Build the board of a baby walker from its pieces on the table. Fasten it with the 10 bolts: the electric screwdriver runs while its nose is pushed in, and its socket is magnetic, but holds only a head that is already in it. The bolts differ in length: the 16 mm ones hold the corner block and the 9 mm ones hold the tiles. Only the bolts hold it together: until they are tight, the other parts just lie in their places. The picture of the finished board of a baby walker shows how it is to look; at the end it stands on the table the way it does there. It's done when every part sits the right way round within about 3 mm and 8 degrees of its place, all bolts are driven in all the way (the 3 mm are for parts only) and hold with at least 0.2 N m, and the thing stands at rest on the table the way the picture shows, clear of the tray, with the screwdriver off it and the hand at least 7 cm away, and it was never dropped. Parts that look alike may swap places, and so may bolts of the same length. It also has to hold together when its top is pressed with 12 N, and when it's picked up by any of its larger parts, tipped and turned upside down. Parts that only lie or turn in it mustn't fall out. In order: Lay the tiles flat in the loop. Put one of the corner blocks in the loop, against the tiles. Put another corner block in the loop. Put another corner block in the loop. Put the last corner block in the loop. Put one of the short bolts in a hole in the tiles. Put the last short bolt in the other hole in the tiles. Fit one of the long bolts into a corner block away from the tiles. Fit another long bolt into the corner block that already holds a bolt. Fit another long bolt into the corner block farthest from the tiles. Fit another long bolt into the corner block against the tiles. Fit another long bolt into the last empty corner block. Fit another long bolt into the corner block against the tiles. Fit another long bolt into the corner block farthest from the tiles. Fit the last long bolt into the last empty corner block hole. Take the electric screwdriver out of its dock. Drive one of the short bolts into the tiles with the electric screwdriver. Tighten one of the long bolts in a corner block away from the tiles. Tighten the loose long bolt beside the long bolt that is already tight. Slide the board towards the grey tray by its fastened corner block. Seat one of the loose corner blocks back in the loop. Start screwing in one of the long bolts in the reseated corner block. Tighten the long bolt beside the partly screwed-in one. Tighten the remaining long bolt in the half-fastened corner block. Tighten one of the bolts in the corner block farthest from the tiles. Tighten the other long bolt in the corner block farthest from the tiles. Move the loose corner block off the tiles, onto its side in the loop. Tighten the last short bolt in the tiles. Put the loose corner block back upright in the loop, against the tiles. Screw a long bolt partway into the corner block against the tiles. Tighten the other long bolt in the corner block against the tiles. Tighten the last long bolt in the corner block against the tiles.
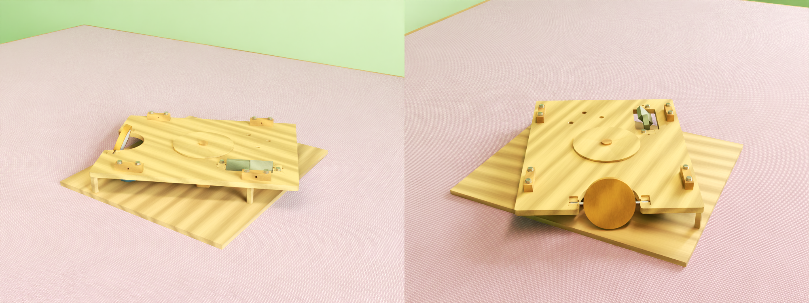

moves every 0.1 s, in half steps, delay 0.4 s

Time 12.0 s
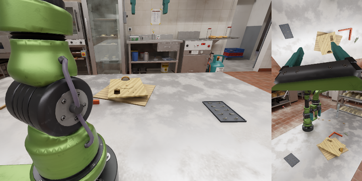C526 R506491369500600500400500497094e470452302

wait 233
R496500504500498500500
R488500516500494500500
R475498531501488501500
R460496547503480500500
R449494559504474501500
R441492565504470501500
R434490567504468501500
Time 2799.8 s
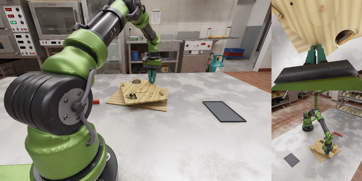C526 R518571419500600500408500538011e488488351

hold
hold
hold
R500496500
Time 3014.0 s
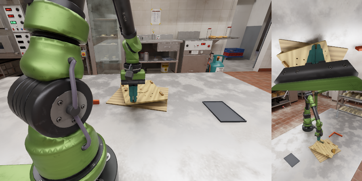C526 R491572368499600500400499492005e478457317

R500504500500502500500
R501504501500508500500
R501502501499514499500
R500502500499524499500
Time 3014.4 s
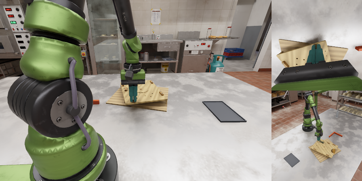C526 R491572368499600500400499492005e478457317

R500502500500530500500
R500502500501532499500
R500502500501532499500
R500502500500532500500
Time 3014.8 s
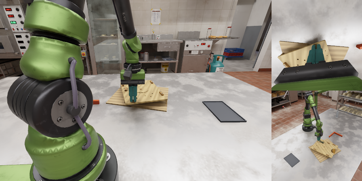C526 R491572368500600499400500500005e478457318

R500500500500532500500
R499502501500532500500
R499502501500532500500
R499502501500532500500
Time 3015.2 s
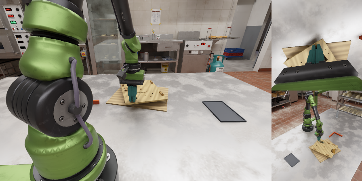C526 R491572368499600500403499522005e477457318

R497502503500532500500
R499502501499532499500
R499502501500532500500
R499502501500532500500
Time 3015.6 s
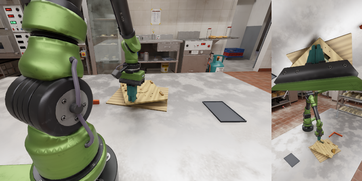C526 R490572368499600500410499544005e476457318

R499502501500532500500
R499502501500532500500
R499502501500532500500
R500502503500532500500
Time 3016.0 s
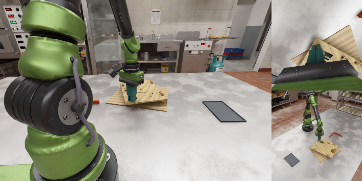C526 R490572368499600500423500564005e474457319

R500504503500532500500
R500504503500532500500
R500502503501532499500
R500502503501532499500
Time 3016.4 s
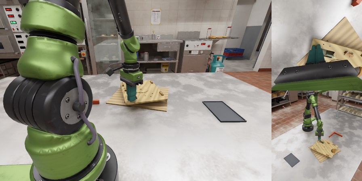C526 R489572368499600500440500580005e473457319

R501502501500530500500
R501502501500524500500
R501502501499516499500
R501502501499508499500
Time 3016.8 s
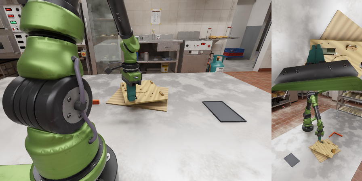C526 R489572369499600500460500592005e472457320

hold
hold
hold
hold
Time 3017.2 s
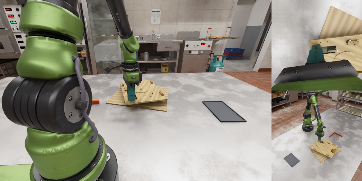C526 R489572369499600500475500597005e471457320

R503502500500500500514
R503502500500500500508
hold
hold
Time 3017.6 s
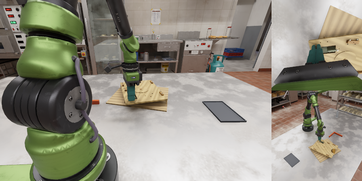C526 R489572369499600499476500597005e471457321

R500500500501494499497
R499498499501488499500
R499498499500478500500
R500500497500470500500
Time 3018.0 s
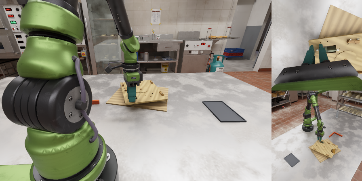C526 R489573369499600499476500597015e471457321

R500502497500464500497
R500500497500462500500
R500500497500462500500
R501500496500462500500
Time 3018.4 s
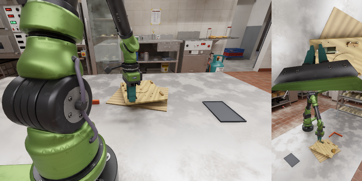C526 R489573369500600500464500593016e472457320

R503500497500462500500
R503500497500464500500
R503500497500464500500
R501500499500462500500e514500497
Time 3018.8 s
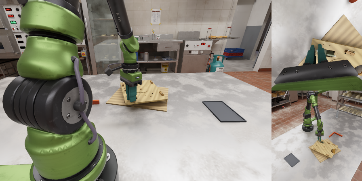C526 R489573368500600500440500580013e473457320

R501502499500462500500
R503502497500462500500
R503502497500462500500
R503500500500464500500
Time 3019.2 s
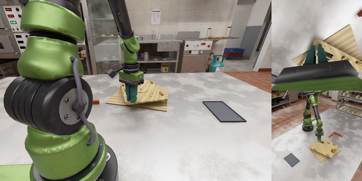C526 R490573368500600500421500561013e474457319

R503498500500464500500
R503498500500462500500
R503498500500462500500
R503500500500464500500
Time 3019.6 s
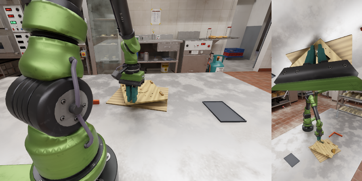C526 R490573367500600500408500539013e476457318

R504500501500468500500
R504500501500474500500
R503500500500484500500
hold
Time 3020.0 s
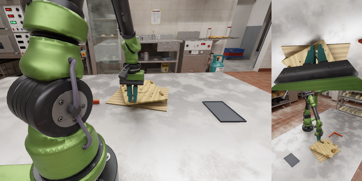C526 R491573367500600500400500509013e477457317

R499500499500498500500
hold
hold
hold
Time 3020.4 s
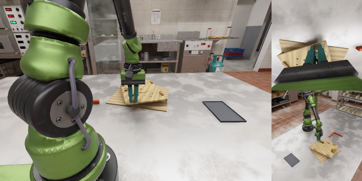C526 R492573367500600500400500493013e478457317

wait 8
R501498501
hold
hold
hold
hold
hold
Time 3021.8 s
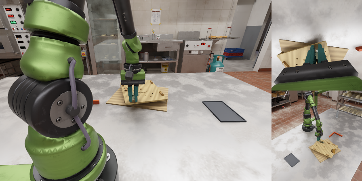C526 R492572367500600500400500492013e478457317

hold
hold
R497502500
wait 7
R503500500
hold
R501500501
hold
hold
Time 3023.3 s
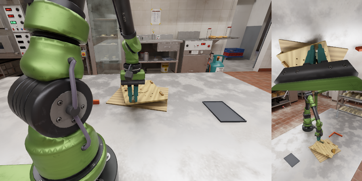C526 R491573367500600500400500492013e478457317

hold
hold
R499498499
hold
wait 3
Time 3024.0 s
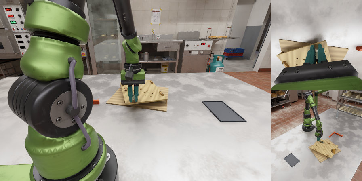C526 R492573368500600500400500492013e479457317

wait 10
R500500500500500500497
hold
hold
R500500500500500500497
hold
hold
hold
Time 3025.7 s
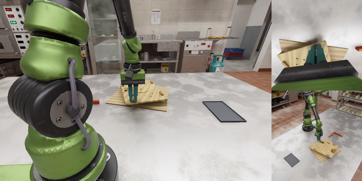C526 R491572367500600500400500492009e478457317

R500500500500500500497
hold
hold
R500500500500500500506
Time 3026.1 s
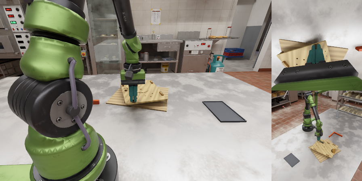C526 R491572367500600500400500492005e478457317

hold
R500502500
R499502501
R499502501500504500500
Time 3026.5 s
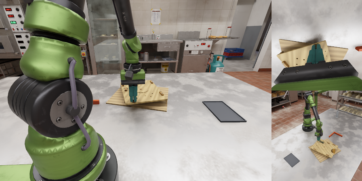C526 R491572367500600500400500492005e478457317

R497502500500512500500
R497502500500520500500
R497502500500526500500
R497502500499530501500
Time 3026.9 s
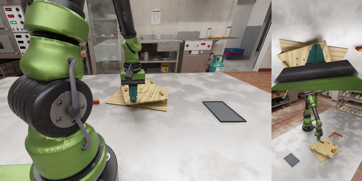C526 R491572367500600500400500493005e478457317

R496502502499532501500
R496502502500532500500
R496502502500532500500
R496502502501530501500
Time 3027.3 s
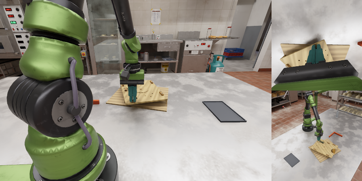C526 R491572367500600500400500508005e477457317

R496502502501530501500
R497502503500532500500
R497502503500532500500
R497502503500532500500
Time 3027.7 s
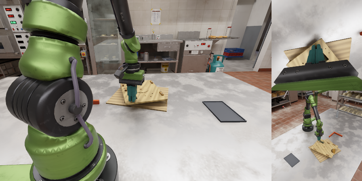C526 R490572368500600499405500532005e476457318

R497502503500532500500
R497502503500530500500
R497502503501530501500
R497502503501532501500
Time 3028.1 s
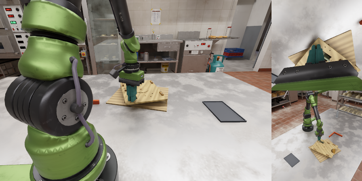C526 R490572368500600499413500550005e475457319

R497502503500532500500
R497502503500530500500
R497502503500530500500
R497500503500532500500
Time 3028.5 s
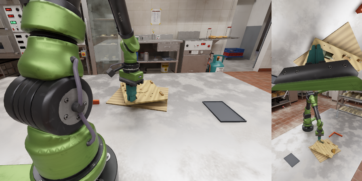C526 R489572368499600500429500571005e474457319

R497500503500532500500
R497500503501532501500
R497500503501530501500
R497502503500526500500
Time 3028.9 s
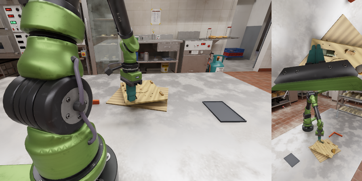C526 R489572369500600499447500585005e473457320

R499502501500520500500
R499502501500512500500
hold
hold
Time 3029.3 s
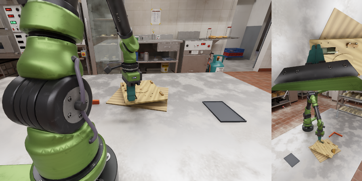C526 R489572369500600500468500595005e472457320

hold
hold
R499502499501500501514
R499502499501500501508
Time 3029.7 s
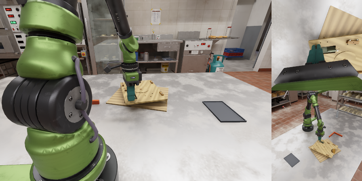C526 R489572369500600500476500597005e471457321

hold
R499502499499498501500
hold
R501500501
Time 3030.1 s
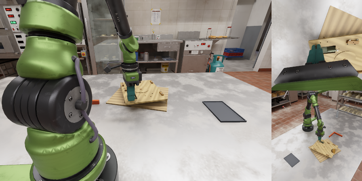C526 R489572369500600500476500597005e471457320

hold
R500498500500494500500
R501498499500484500500
R504500498500474500500
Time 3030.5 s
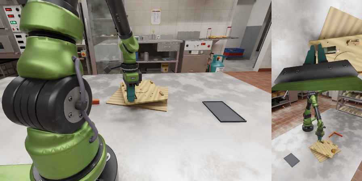C526 R489573369499600500475500597013e471457321

R503500497500466500500
R501500499500464500500
R501500499500462500500
R503502497500462500500
R501500496500462500500
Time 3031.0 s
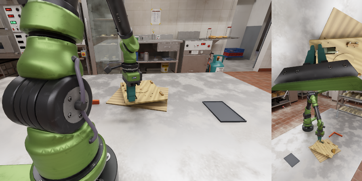C526 R489573369499600500465500594013e472457320

R500500497500464500500
R501500499500464500500
R503500497500462500500
R503500497500462500500
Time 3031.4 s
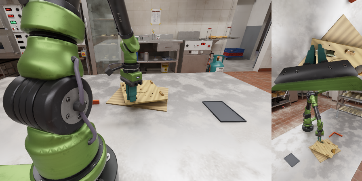C526 R489573369499600500441500580013e473457320

R504500498500462500500
R503500500500462500500
R503500500500464500500
R501498499500464500500
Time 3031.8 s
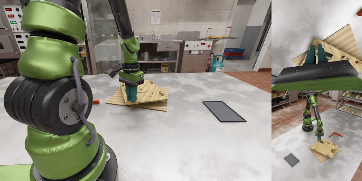C526 R490573368499600500421500561013e474457319

R501498499500462500500
R501500499500462500500
R503502500500464500500
R503500500500464500500
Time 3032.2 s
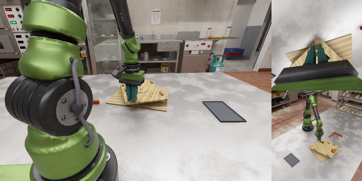C526 R490573368500600500407500537013e476457319

R503500500500470500500
R503500500500478500500
R503500500500488500500
hold
